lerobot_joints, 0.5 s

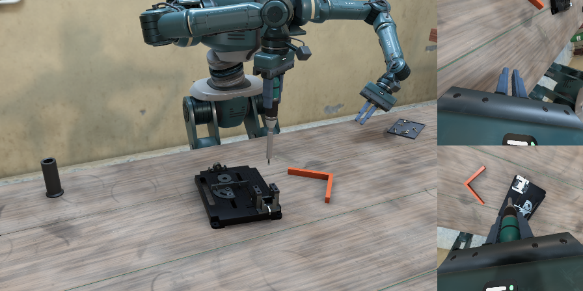R joints 97 30 -84 80 -86 100 21, 531 -150 290, 0 0 -100, 50 -87 0, 30. L joints 43 87 -74 108 -53 50 -47, 338 310 85, 6 -66 -74, -68 -57 46, 9. Torso joints 395. Base. Camera 1364 -634 655, -82 34 -45, 38 92 0
{"right_j1.pos": 96.7, "right_j2.pos": 29.6, "right_j3.pos": -84.3, "right_j4.pos": 79.5, "right_j5.pos": -85.7, "right_j6.pos": 99.7, "right_j7.pos": 20.7, "right_grip.pos": 27, "left_j1.pos": 42.5, "left_j2.pos": 86.6, "left_j3.pos": -73.6, "left_j4.pos": 107.7, "left_j5.pos": -53.5, "left_j6.pos": 50.3, "left_j7.pos": -47.0, "left_grip.pos": 8, "t1.pos": 395.4, "forward.pos": 0.0, "left.pos": 0.0, "turn_left.pos": 0.0}

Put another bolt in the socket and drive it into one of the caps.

{"right_j1.pos": 94.8, "right_j2.pos": 31.6, "right_j3.pos": -85.4, "right_j4.pos": 71.0, "right_j5.pos": -88.5, "right_j6.pos": 97.7, "right_j7.pos": 9.7, "right_grip.pos": 0, "left_j1.pos": 42.5, "left_j2.pos": 91.4, "left_j3.pos": -71.7, "left_j4.pos": 100.9, "left_j5.pos": -68.7, "left_j6.pos": 63.2, "left_j7.pos": -26.4, "left_grip.pos": 9, "t1.pos": 395.5, "forward.pos": 0.0, "left.pos": -0.2, "turn_left.pos": 0.0}
